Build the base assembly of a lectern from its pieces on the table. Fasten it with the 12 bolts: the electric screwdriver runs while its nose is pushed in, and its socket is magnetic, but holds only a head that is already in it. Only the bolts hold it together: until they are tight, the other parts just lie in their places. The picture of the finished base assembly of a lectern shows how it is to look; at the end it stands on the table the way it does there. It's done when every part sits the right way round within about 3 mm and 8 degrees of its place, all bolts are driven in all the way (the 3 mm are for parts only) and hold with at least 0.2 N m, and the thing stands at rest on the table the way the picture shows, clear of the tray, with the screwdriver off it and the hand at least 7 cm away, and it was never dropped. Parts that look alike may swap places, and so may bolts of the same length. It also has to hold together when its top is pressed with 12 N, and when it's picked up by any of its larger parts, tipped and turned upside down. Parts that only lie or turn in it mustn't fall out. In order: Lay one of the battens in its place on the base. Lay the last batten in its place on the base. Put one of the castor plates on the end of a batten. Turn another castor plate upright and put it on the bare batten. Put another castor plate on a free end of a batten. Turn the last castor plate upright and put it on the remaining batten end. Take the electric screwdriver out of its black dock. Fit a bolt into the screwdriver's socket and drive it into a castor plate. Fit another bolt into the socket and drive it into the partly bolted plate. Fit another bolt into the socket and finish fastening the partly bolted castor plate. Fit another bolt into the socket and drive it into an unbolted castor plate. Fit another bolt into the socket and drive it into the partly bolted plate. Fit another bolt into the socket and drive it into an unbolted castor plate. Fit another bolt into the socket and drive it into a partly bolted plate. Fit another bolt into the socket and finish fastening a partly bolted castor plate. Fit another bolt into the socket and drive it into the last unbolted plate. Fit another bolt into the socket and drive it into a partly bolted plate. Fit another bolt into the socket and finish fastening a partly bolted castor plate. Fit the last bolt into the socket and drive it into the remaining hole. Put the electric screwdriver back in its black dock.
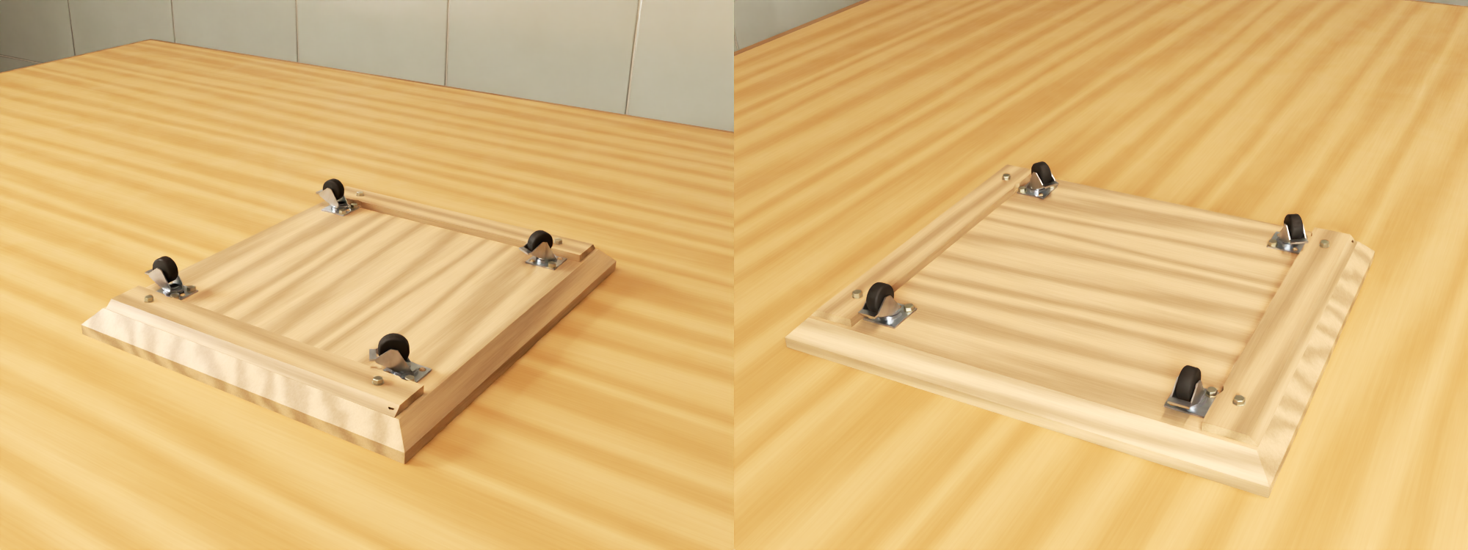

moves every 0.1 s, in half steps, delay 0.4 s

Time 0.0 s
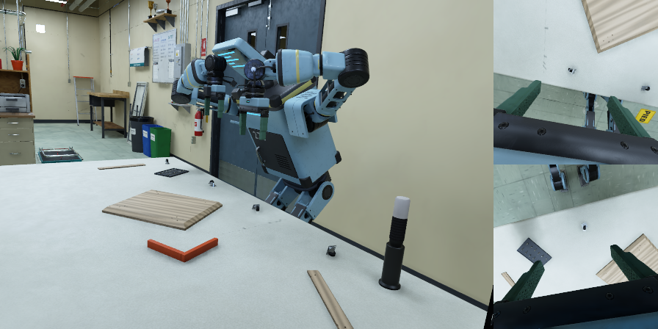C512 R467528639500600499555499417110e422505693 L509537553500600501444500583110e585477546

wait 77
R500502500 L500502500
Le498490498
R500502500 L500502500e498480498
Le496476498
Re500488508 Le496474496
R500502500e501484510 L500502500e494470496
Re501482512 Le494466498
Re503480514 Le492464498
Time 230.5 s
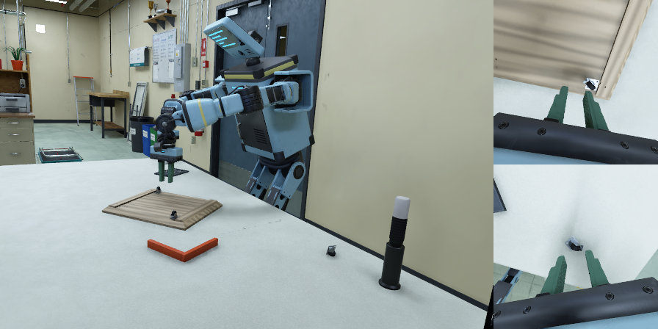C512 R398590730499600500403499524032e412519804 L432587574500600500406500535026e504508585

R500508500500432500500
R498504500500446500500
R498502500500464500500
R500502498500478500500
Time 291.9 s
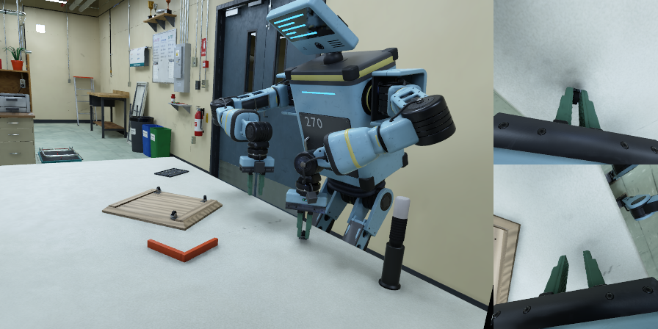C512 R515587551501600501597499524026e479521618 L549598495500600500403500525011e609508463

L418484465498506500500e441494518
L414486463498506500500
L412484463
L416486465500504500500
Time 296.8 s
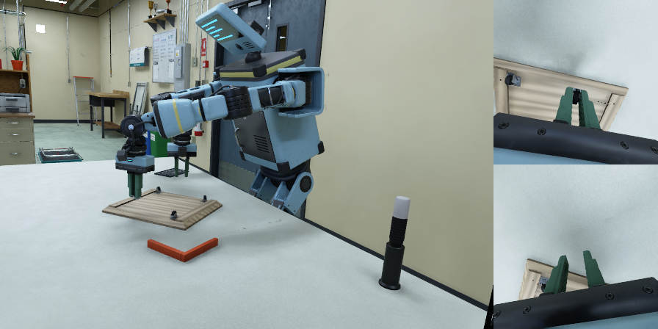C512 R439587600501600501597499524026e403521667 L418585520500600499406500535011e491509532

B507486500
B505489500
B503492500
B502495500
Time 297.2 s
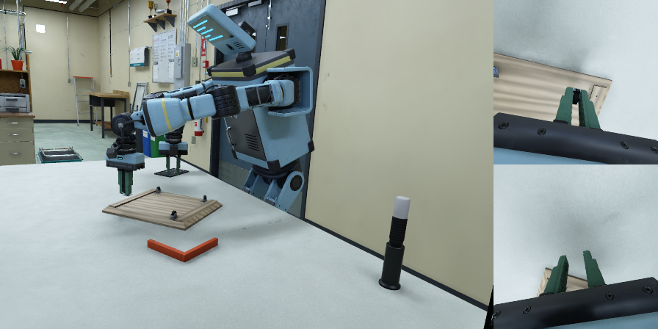C512 R430587605501600501597499524026e394521673 L409585525500600499406501535011e483509538

hold
hold
hold
hold
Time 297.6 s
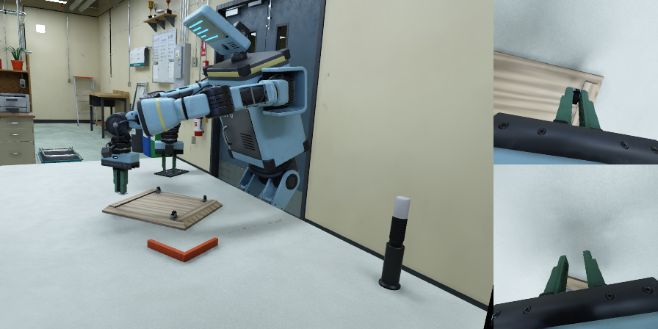C512 R427587608501600501597499524026e391521675 L406585528500600499406500535011e479509540

hold
hold
hold
hold
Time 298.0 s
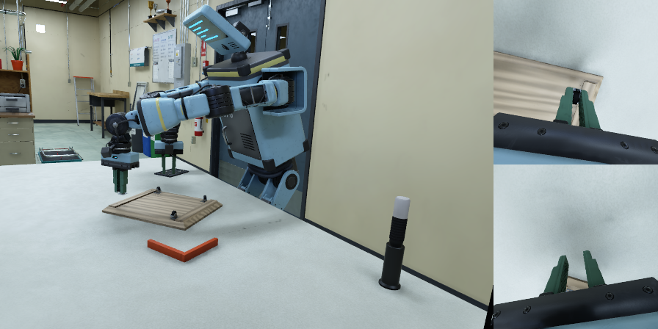C512 R427587607501600501597499524026e391521675 L406585527500600499406500535011e479509540

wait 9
L500504500
L500512500
L500522502
L500532504
L502536504502500498500
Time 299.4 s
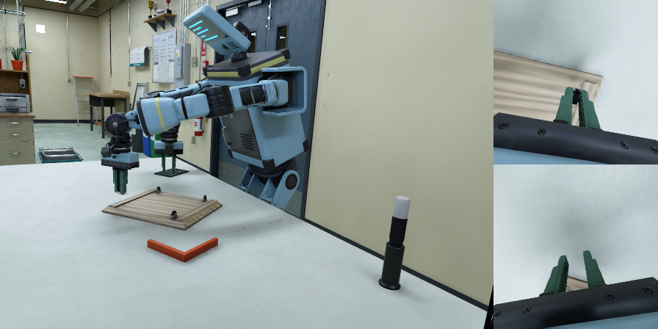C512 R427587607501600501597499524026e391521675 L406585527500600499406500535011e479510540

L502534504
L500526502500500500500
L500516500
L500508500
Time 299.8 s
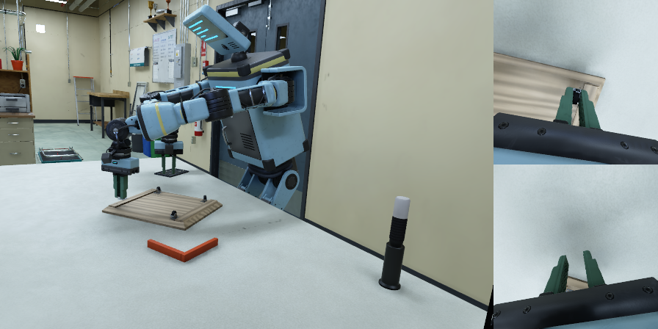C512 R427587607501600501597499524026e391521675 L406591528501600500406501535011e478514542

hold
hold
L500500500
hold
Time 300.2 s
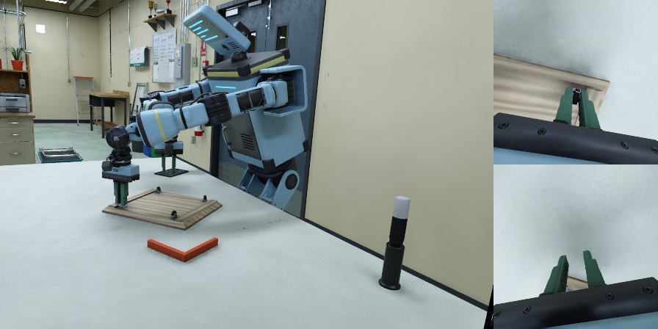C512 R427587607501600501597499524026e391521675 L406595528501600500406501535011e477516544

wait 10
L498502500
L498504502
L498504504
L498504502
L500506502
L500504500502500500500
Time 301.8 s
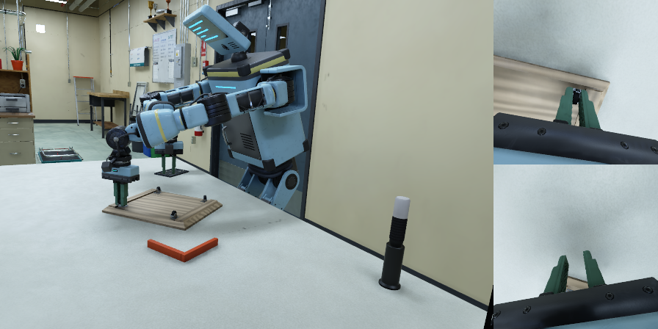C512 R427587607501600501597499524026e391521675 L406596528501600500406501535011e477516544

hold
hold
hold
hold
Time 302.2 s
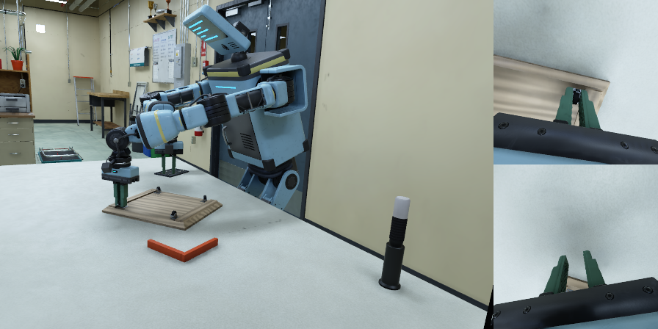C512 R427587607501600501597499524026e391521675 L405597529501600501406501535011e476517545

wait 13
L500504500500500500515
hold
L500500500
hold
hold
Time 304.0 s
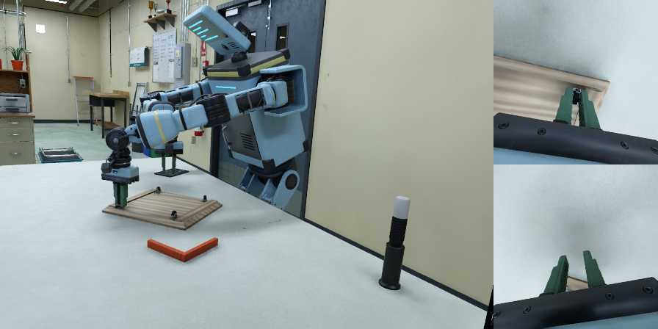C512 R427587607501600501597499524026e391521675 L406597529501600501406501535020e476517545

L500494500
L500486500
L500474500
L498468500
L498466500
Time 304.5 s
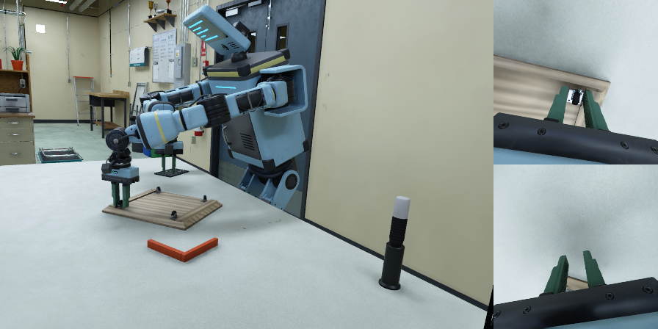C512 R427587607501600501597499524026e391521675 L406597529501600501406501535026e477517544

L500470500
L500476500
L498484500
hold
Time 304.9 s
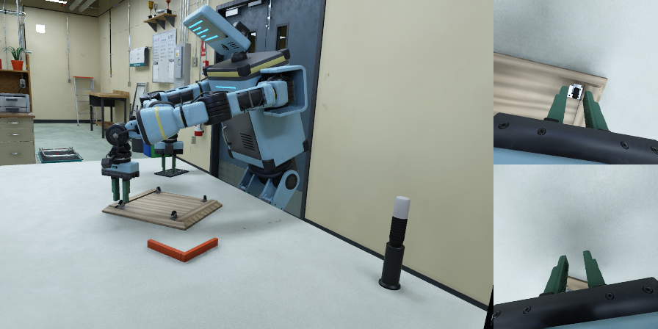C512 R427587607501600501597499524026e391521675 L405591529501600501406501535026e478513542

L500498500
hold
hold
hold
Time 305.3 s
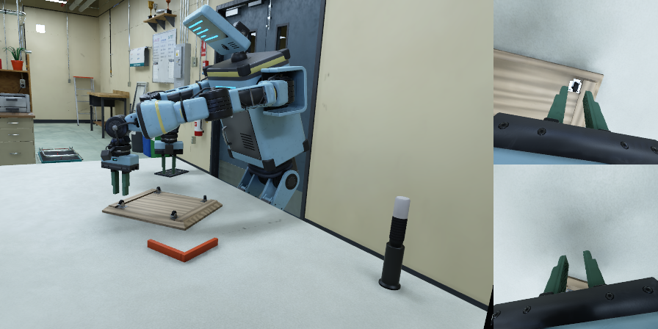C512 R427587607501600501597499524026e391521675 L405586529501600501406501535026e478512541

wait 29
L500494500
L500486500500500500536e500484496
L510474501500502500500
L522464507500506500500
L539456510500510500500
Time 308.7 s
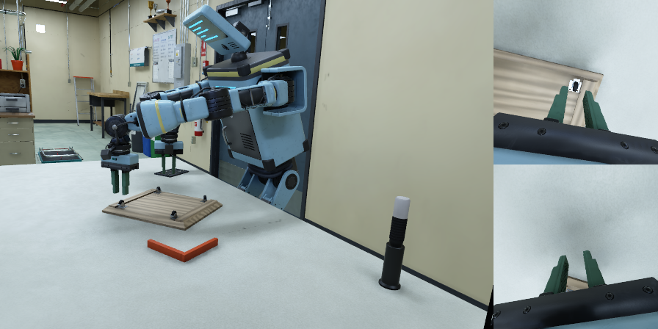C512 R427587607501600501597499524026e391521675 L405586529501600501406501535026e478511541

L553452515500516500500
L569452518500520500500
L579454521500522500500
L584454523500522500500e578464459
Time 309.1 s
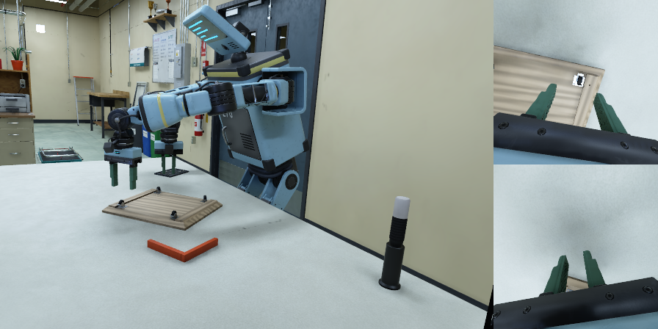C512 R427587607501600501597499524026e391521675 L410579530501600500408501539062e484505535

L584454525502522498500
L584454523502524498500
L585454521502524500500
L585456521500524500500
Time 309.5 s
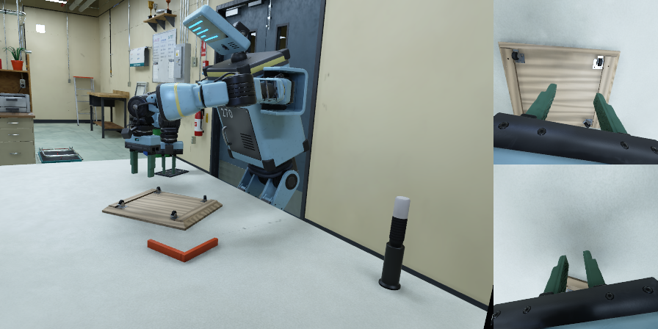C512 R427587607501600501597499524026e391521675 L426568535500600499415500553062e501498525

L585456521500524498500e575478487
L584456523502524498500
L584456523502522498500
L577462521500520498500
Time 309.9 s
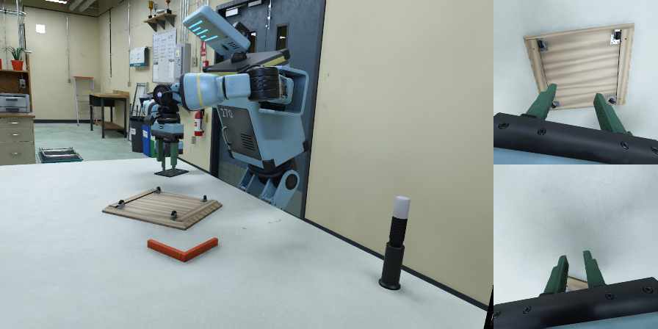C512 R427587607501600501597499524026e391521675 L445559540500600500426500567062e519493520

L565464518500518500500
L547474513502514500500
L531482508502510498500
L516492505
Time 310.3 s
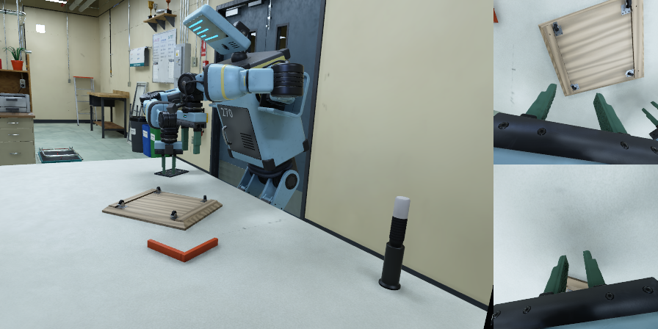C512 R427587607501600501597499524026e391521675 L462549545500600500438500578062e535490519

hold
hold
L500500500500500500500
hold
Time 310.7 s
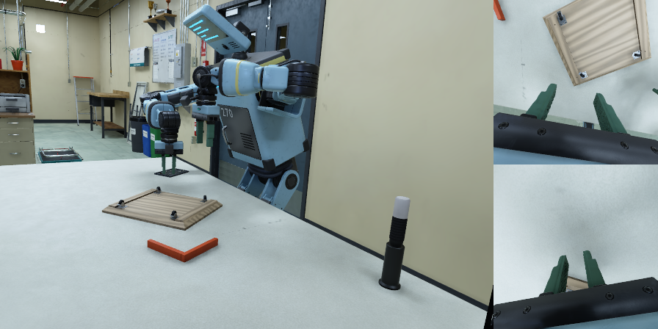C512 R427587607501600501597499524026e391521675 L470545547500600500444500583062e542490519

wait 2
B500502500
B499504500
L500500498 B498507500
B497509500
B497511500
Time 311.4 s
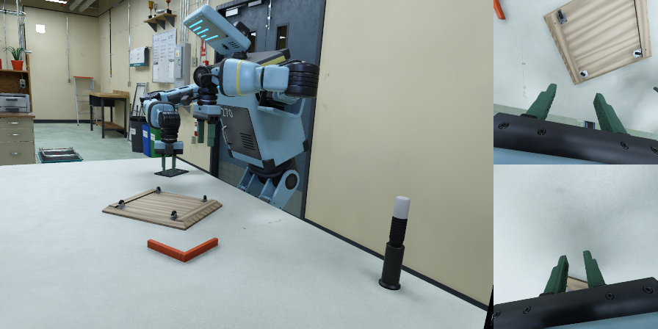C512 R427587607501600501597499524026e391521675 L470545547501600500444500583062e542490519

B497513500
B496515500
B495517500
B494519500
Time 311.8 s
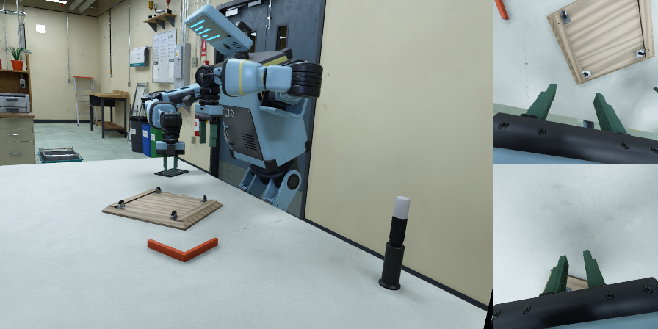C512 R430587605501600501597499524026e394521672 L473545544501600500444500583062e545490516

B494522500
B494524500
B494525500
B493526500
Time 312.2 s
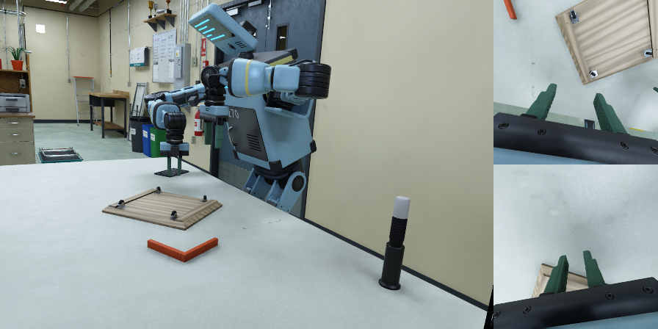C512 R436587600501600501597499524026e400521667 L479545539501600500444500583062e551490511

B492528500
B491530500
B491532500
B491533500
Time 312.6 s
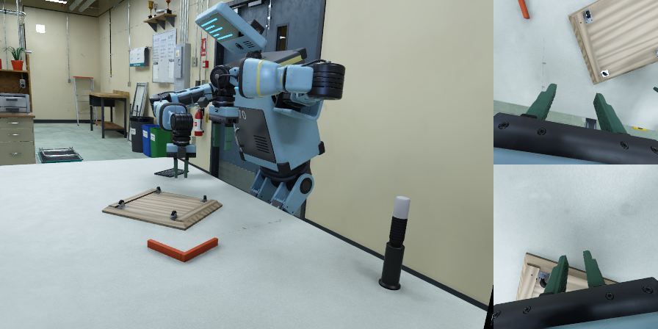C512 R444587592501600501597499524026e408521660 L487545532501600500444500583062e559490504

B491534500
B491535500
B490537500
B490538500
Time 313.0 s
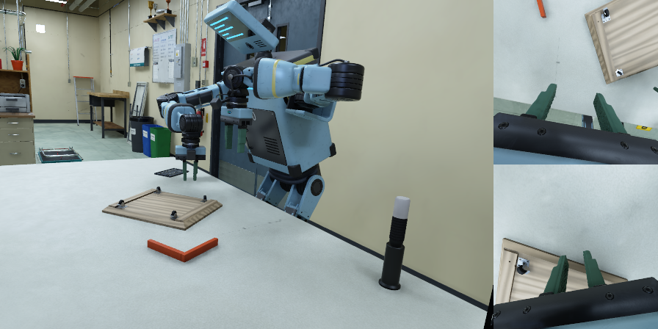C512 R455587583501600501597499524026e419521650 L498545522501600500444500583062e570490495

B490538500
B490538500
B489539500
B489540500
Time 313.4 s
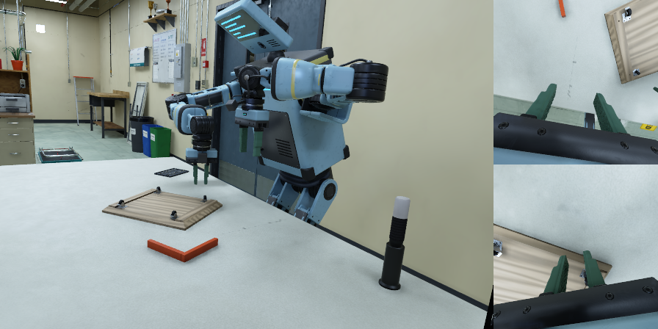C512 R467587572501600501597499524026e431521639 L510545511501600500444500583062e582490484

B489540500
B489540500
B489540500
B489540500
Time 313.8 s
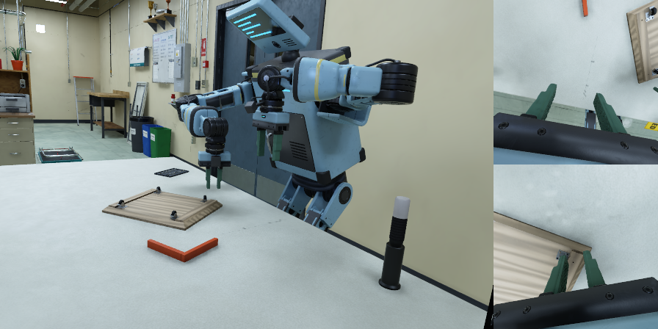C512 R481587560501600501597499524026e445521628 L524545500501600500444500583062e596490472

B489540500
B489540500
B490539500
B490538500
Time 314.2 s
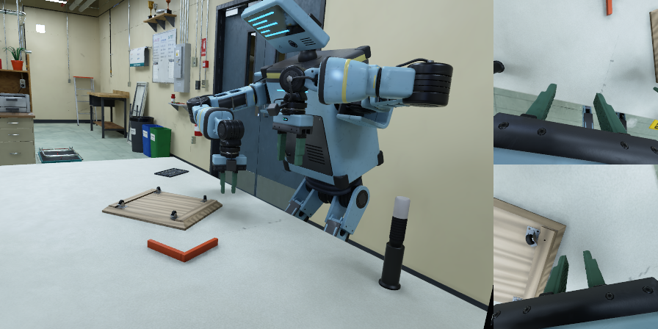C512 R495587548501600501597499524026e459521616 L538545488501600500444500583062e610490460

B490538500
B490537500
B490536500
B490535500
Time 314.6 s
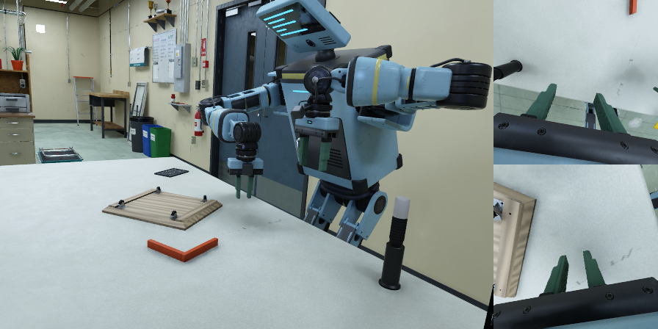C512 R508587536501600501597499524026e472521604 L551545476501600500444500583062e623490448

B491533500
B492532500
B492531500
B492529500
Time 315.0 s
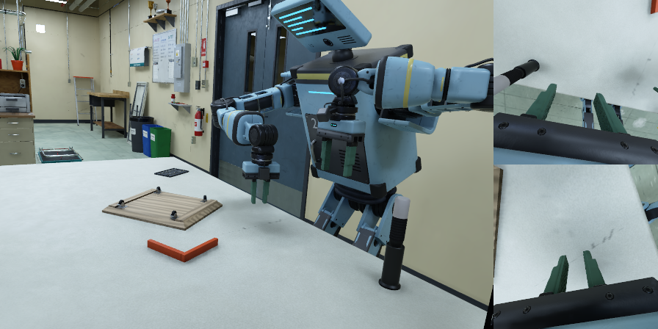C512 R521587526501600501597499524026e484521593 L564545465501600500444500583062e635490437

B492528500
B493526500
B493524500
B494522500
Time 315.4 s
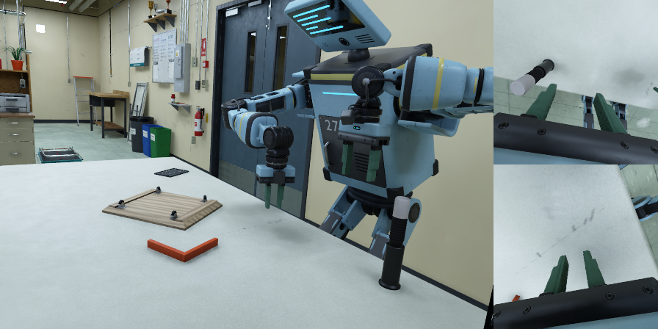C512 R531587516501600501597499524026e495521584 L574545456501600500444500583062e646490428

B495520500
B495518500
B495517500
B496515500
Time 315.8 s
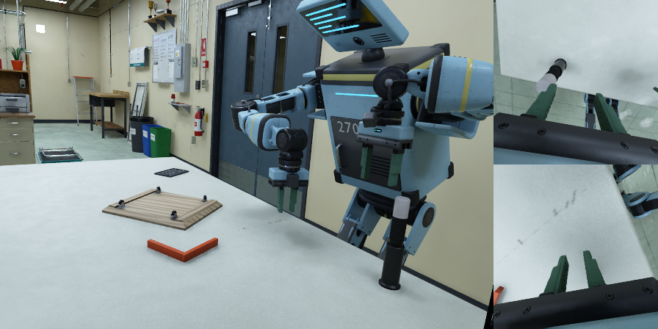C512 R539587509501600501597499524026e503521576 L582545448500600500444500583062e654490421

B497512500
B498509500
B498507500
B498505500
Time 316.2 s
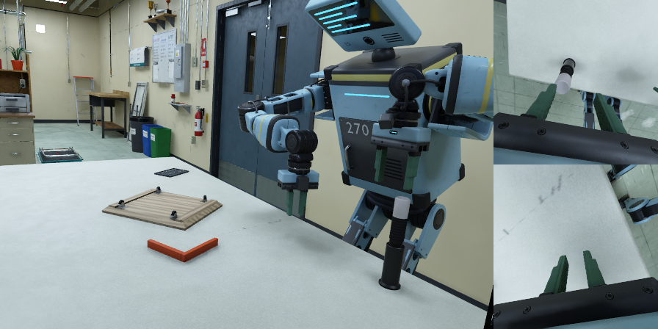C512 R545587504501600501597499524026e509521571 L588545443500600500444500583062e660490416

B499503500
hold
hold
hold
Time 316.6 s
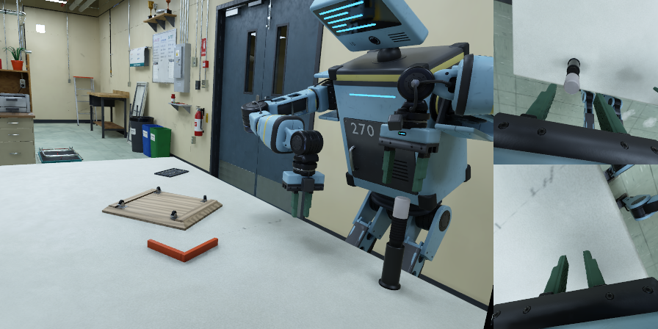C512 R548587502501600501597499524026e512521569 L591545441501600500444500583062e663490413

hold
hold
hold
hold
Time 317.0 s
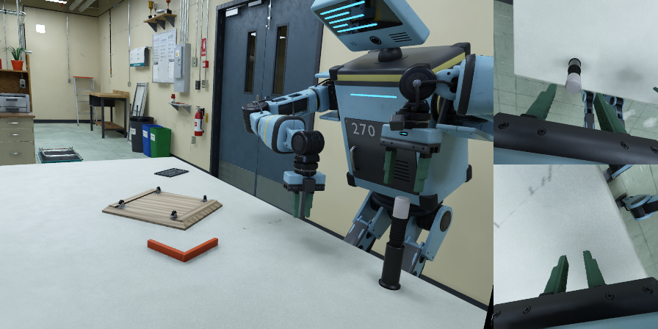C512 R548587502501600501597499524026e512521569 L591545441501600500444500583062e663490413

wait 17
L502508498
L502516498
L504528496
L502538496
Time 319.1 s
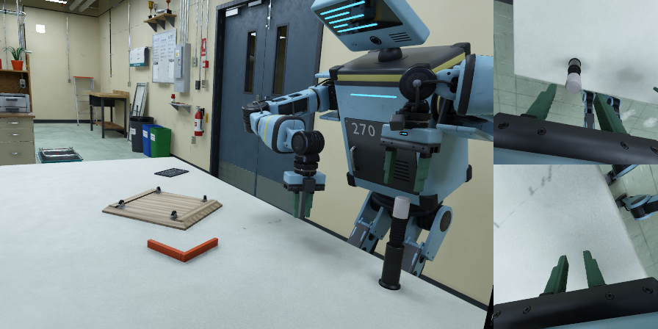C512 R548587502501600501597499524026e512521569 L591545441501600500444500583062e663490413

L502546498
L500548498
L500546500
L500544502
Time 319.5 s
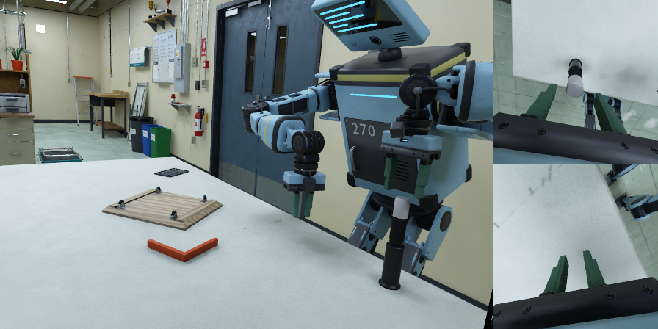C512 R548587502501600501597499524026e512521569 L592551440501600500444500583062e664492413

L500544502
L500542500
L500530498
L500518498
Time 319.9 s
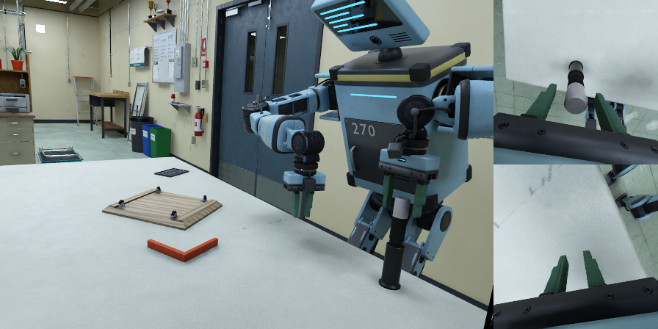C512 R548587502501600501597499524026e512521569 L592561440501600500444500583062e663496413

L500510500
hold
hold
L500498500500500500460
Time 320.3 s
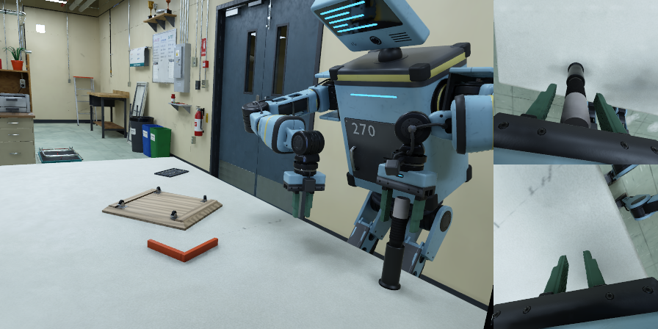C512 R548587502501600501597499524026e512521569 L592568440501600500444500583062e662498413

L500498500500500500460
L500500500500500500460
L500500500500500500460
L500500500500500500469
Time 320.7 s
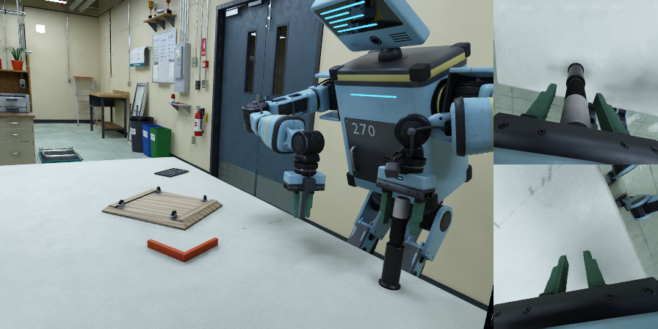C512 R548587502501600501597499524026e512521569 L592568440501600500444500583057e662499413

hold
hold
hold
hold
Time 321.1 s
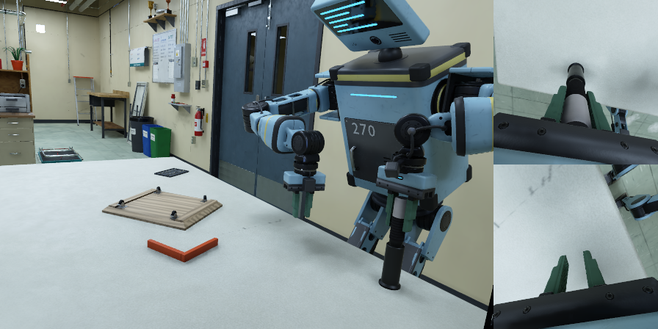C512 R548587502501600501597499524026e512521569 L592568440501600500444500583031e662499413

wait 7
L500496500e500490500
L500488500
L500472500
L500454498
L500440498
L498434500
L498430502
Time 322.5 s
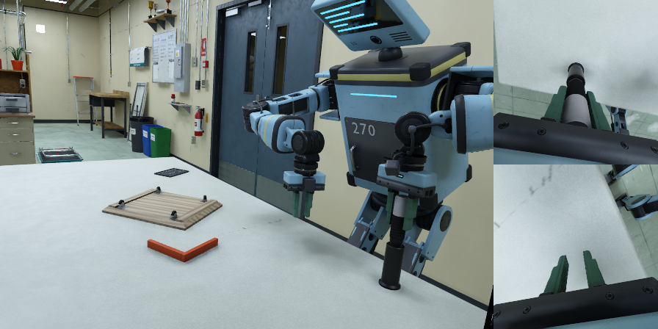C512 R548587502501600501597499524026e512521569 L592566440501600500444500583031e662497413

L498428502
L500434500
L500442500
L500454500e500478502
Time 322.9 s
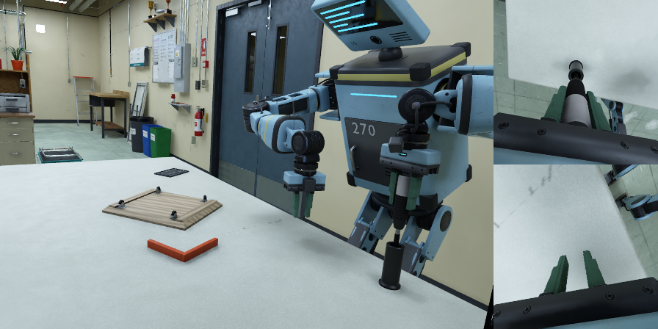C512 R548587502501600501597499524026e512521569 L591552440501600500444500583031e664493413

L500468500
L500482500
L500492500
hold
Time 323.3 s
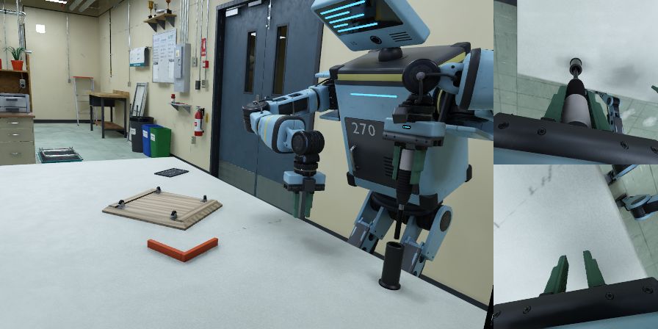C512 R548587502501600501597499524026e512521569 L592539440501600500444500583031e664488413

hold
hold
hold
hold
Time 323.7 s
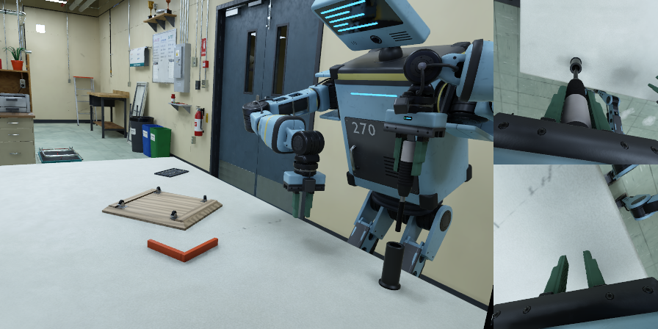C512 R548587502501600501597499524026e512521569 L591537440501600500444500583031e664487414

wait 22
R500492500
R502486502500502500540
R502480506500510500540
R501478512500520500540
R499482522500536500540
R498488530500550500530
R498496534500562500500
